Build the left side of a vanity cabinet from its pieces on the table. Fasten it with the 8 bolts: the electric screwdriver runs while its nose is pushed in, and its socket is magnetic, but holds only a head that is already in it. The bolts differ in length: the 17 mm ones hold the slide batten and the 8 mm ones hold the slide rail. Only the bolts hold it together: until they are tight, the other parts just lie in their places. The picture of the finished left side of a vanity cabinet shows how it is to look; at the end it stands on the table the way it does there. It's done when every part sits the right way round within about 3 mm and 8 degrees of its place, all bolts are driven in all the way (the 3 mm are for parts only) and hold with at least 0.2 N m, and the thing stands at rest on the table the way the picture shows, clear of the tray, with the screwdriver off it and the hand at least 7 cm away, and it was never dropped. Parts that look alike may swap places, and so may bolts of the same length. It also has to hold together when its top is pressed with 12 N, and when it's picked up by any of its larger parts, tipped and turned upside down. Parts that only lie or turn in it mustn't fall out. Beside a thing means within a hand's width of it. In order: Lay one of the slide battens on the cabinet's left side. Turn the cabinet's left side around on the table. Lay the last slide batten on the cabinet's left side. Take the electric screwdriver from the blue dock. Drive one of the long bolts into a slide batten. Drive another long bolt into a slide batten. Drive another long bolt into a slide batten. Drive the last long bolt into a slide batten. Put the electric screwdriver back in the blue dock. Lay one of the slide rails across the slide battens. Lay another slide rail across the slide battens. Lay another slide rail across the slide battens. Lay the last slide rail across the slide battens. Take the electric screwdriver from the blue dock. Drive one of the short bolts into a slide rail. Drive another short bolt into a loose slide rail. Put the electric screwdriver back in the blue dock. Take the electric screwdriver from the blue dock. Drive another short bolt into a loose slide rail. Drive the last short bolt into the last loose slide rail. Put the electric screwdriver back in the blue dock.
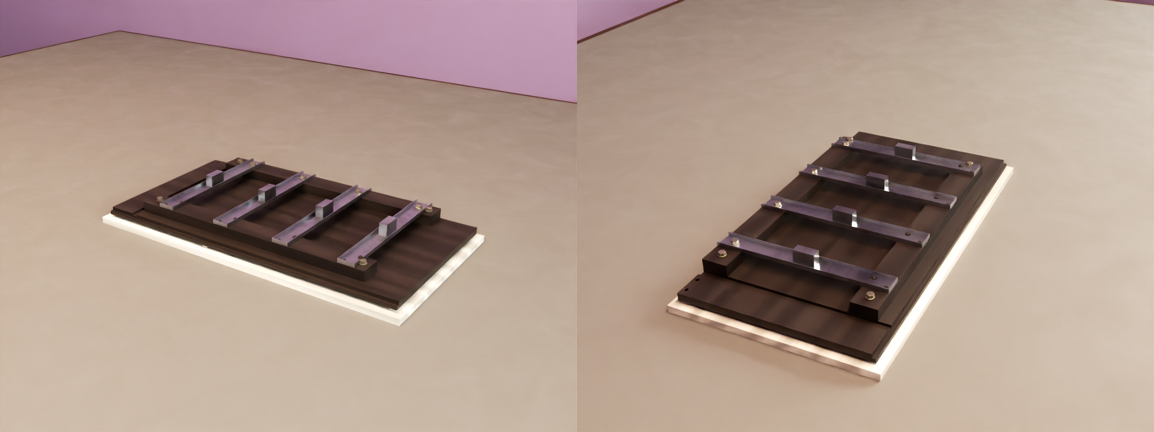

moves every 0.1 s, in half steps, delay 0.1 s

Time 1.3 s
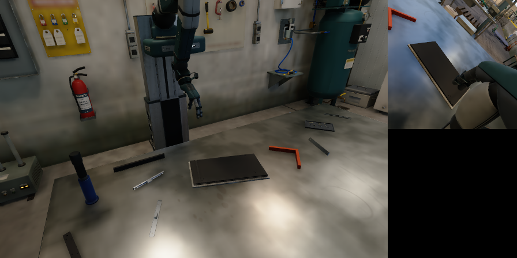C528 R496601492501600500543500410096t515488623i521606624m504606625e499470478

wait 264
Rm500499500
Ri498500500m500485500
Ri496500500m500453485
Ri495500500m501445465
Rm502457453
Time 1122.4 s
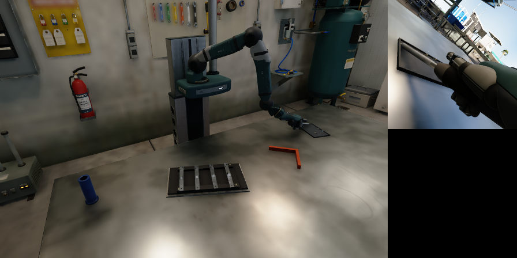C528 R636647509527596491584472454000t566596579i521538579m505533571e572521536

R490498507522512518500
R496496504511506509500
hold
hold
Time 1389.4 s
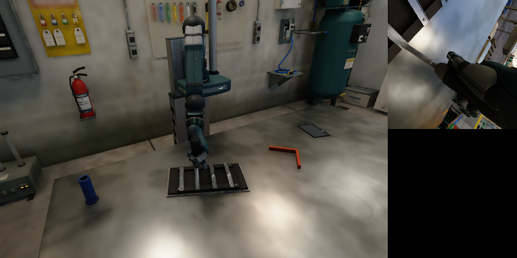C528 R489609393438549438578533448000t566596578i521535576m505533570e500508500

R504500502
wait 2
R501500501
hold
R501500501
hold
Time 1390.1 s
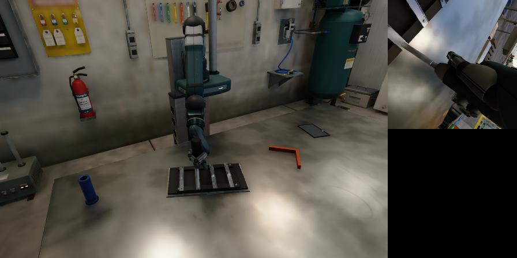C528 R489609393438549438578533448000t566596578i521535576m505533570e500508500

hold
hold
hold
hold
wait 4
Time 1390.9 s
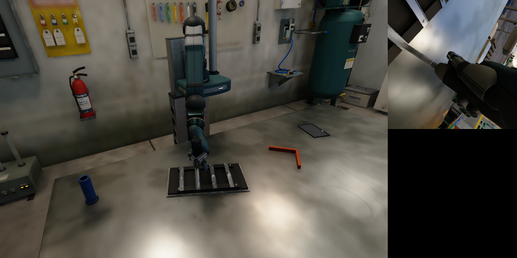C528 R489609393438549438578533448000t566596578i521535576m505533570e500508500

hold
hold
hold
hold
hold
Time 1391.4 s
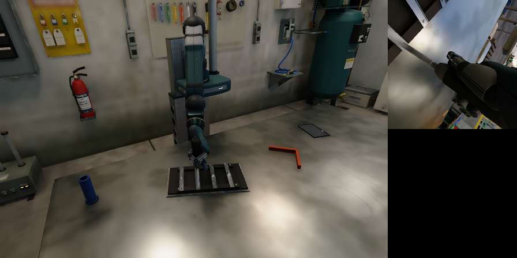C528 R489609393438549438578533448000t566596578i521535576m505533570e500508500

hold
hold
hold
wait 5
Ri500501498m500502498
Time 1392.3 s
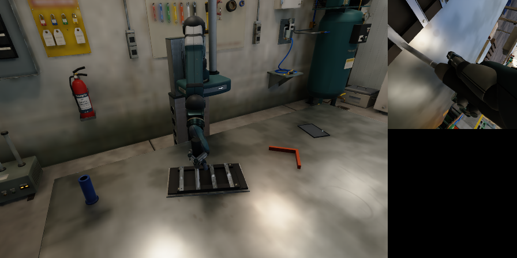C528 R489609393438549438578533448000t566596578i521535576m505533570e500508500

R503500500i500501496m500502497
Ri500501495m500502496
R503502500m500502495
R503502497
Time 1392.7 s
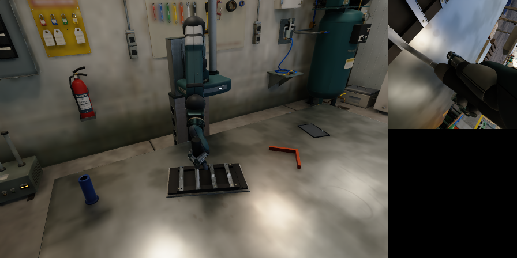C528 R489609393438549438579533448000t566596578i521535577m505533571e500508500

R503504497i500499491m501503489
R501506499
hold
R500506500i500500492m500503490
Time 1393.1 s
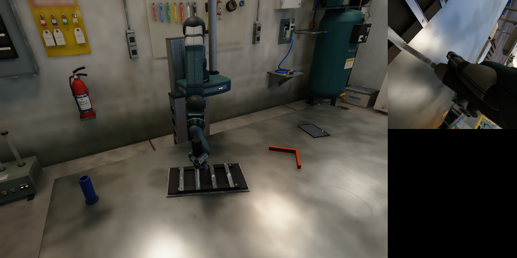C528 R490609392438549438579533448000t566595578i521534575m505532570e501508500

R500508500
R500508500
Ri500500492
hold
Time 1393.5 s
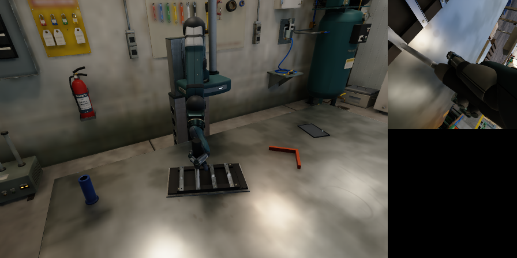C528 R490610392438549438579533448000t566595578i521534575m505532569e501509499

R499506501
hold
R499508501
hold
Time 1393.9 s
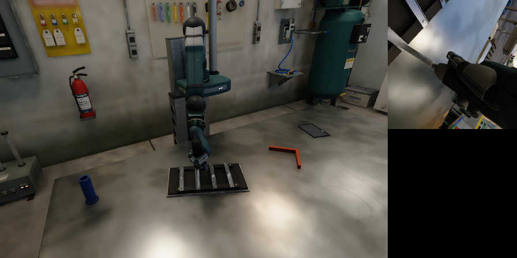C528 R490610392438549438579533448000t566595578i521534574m505532569e501509499

hold
R499508501
hold
hold
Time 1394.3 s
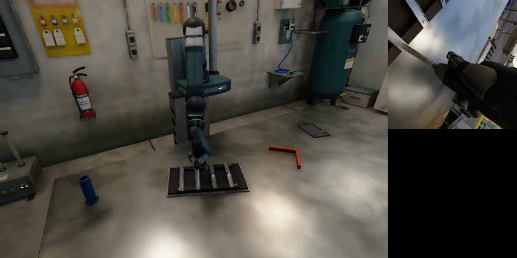C528 R490610392438549438579533448000t566595578i521534574m505532569e501509499

hold
R499508501
hold
hold
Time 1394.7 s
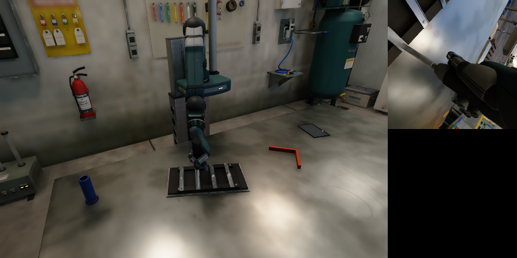C528 R490610392438549438579533448000t566595578i521534574m505532569e501509499

R499508501
hold
hold
hold
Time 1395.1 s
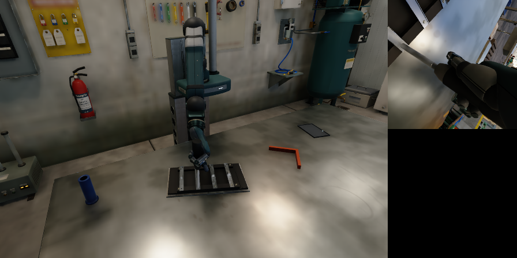C528 R490610392438549438579533448000t566595578i521534574m505532569e501509499

R499508501
hold
hold
R499510501
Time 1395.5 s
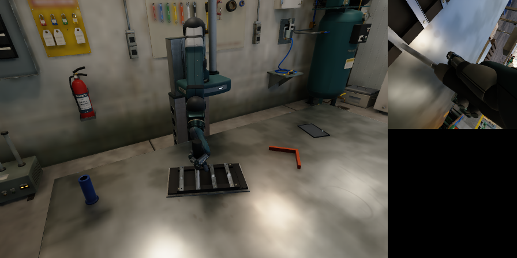C528 R490610392438549438579533448000t566595578i521534574m505532569e501509499

hold
R497508503
Ri500500492
hold
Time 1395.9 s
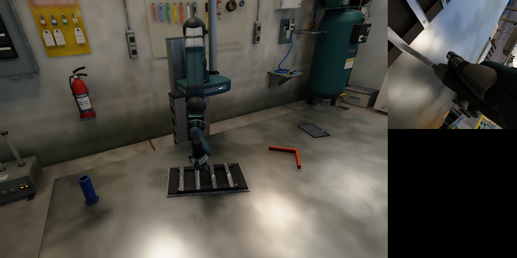C528 R490611392438549438579533448000t566595578i521534574m505532569e501509499

hold
hold
hold
R496508501
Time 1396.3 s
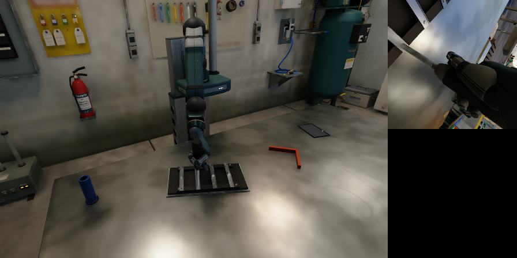C528 R490611392439549438579533448000t566595578i521534575m504532569e501509499

hold
R496508501500500500500i501500491m501504490
hold
hold
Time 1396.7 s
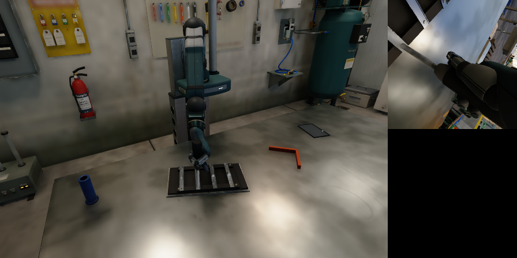C528 R490611392438549438579533448000t566595578i521533574m505532569e501510499

R497506503
R499504501
R499502501
R500500500
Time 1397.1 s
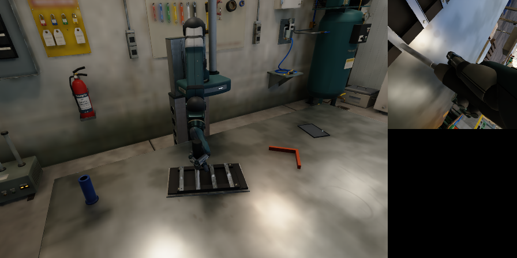C528 R490610392439549438579533448000t566595578i522533574m505532569e501509499

R500500500501500499500
R500500500
hold
hold
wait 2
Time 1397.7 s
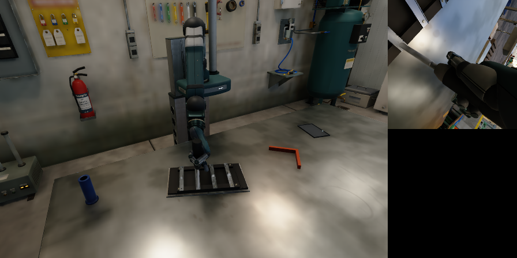C528 R490610392438549438579533448000t566595578i522533574m505532569e501509499

hold
hold
hold
hold
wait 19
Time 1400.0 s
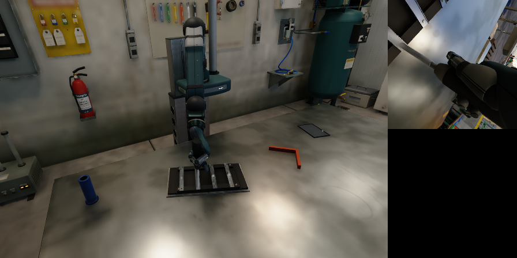C528 R490610392438549438579533448000t566595578i522533574m505532569e501509499

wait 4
R500500500i500500493m500503491
R501498499m500503492
R507498499501496501500i500500494
R513496496503492506500m500503493
R523496495504486513500
R533496494506480519500i500500494
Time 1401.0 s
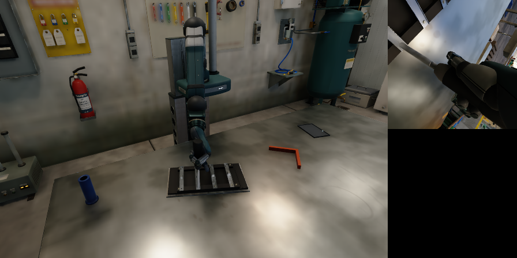C528 R491610391439548437579536451000t566595578i522533574m505532569e502509499

R540498493509476522500
R543498493509474522500i500500495
R544500497509472524500
R544502497509472524500
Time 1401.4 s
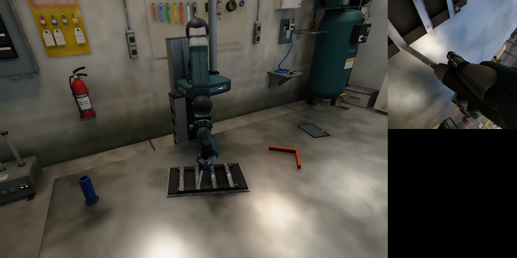C528 R500610389444540427579554470000t566596578i522533575m505532570e505510499

R544506500509472524500
R542508501509472522500
R542510504509472522500
R539512507509472522500
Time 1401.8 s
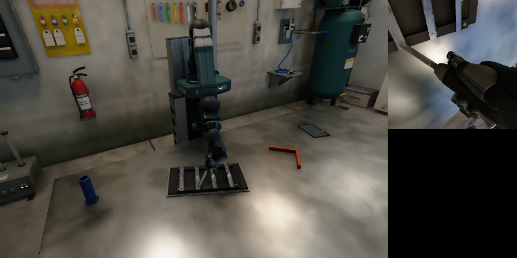C528 R509611389454535419572568488000t566596578i522533575m505532570e508512498

R537512507509472522500
R532512508508474520500
R525510509505480514500
R518506508504486510500
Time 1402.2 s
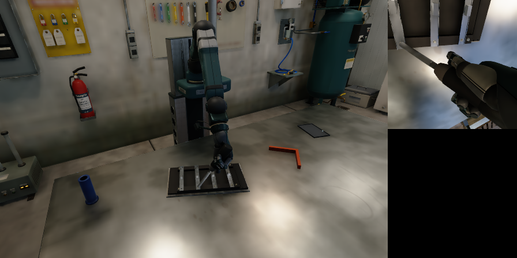C528 R516614390464533413562578504000t566596578i522533575m505532570e511513497

R510500505
R507496502
R506490500
R507484502
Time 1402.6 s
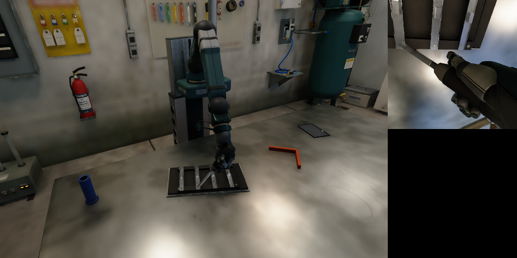C528 R517614390466533412560580506000t566596578i521533575m505532570e512512498

R506478503500498500500
R504476502
R503482500
hold
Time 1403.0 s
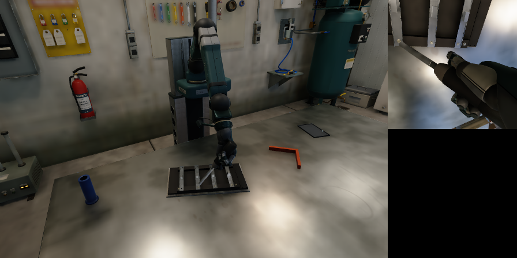C528 R518610390466532412560580506000t566596578i521533575m505532570e512510499

hold
hold
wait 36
R515498502501498499500
R538498503500496497500
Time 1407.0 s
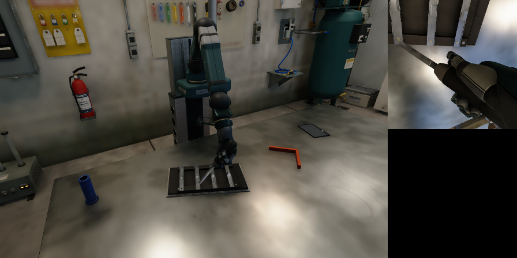C528 R520609390467533411560579507000t566596578i521533575m505532570e512510499

R565496505500494494500
R585492509499494493500
R597490511500492492500
R601490512500492492500
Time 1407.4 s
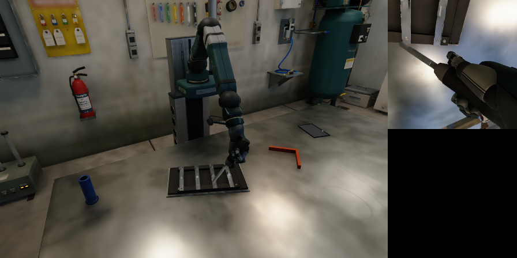C528 R535608392472533410563577509000t566596578i521533575m505532570e519510501

R603492516500490492500
R607490521500490492500
R608490525500490492500
R607490529500490492500
